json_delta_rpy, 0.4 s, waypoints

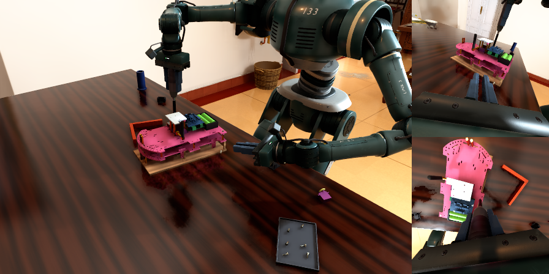R 472 -197 215, 0 0 -100, 34 -94 0, 31. L 434 95 100, 33 -92 -22, -94 -34 0, 9. Base. Camera 1031 685 634, -53 -67 -51, -78 62 0

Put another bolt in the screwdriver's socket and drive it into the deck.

{"right": {"position": {"x": -0.9, "y": 0.9, "z": -10.9}, "grip": 0.00}, "left": {"position": {"x": -0.1, "y": 0.0, "z": 0.0}, "grip": 0.09}, "base": {"forward": -0.1, "left": -0.2, "turn_left": 0.0}}
